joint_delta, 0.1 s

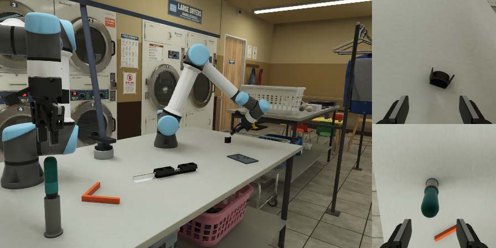R joints -30 -9 109 100 90 60, 491 -520 1032, 0 0 -100, -100 1 0, 56. L joints -45 22 108 100 129 -36, 368 757 854, -71 17 -68, 9 98 16, 62. Camera 1199 -854 1196, -60 78 -17, 79 62 4

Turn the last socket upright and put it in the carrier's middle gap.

R500500500500499500500 L530535500502558414500
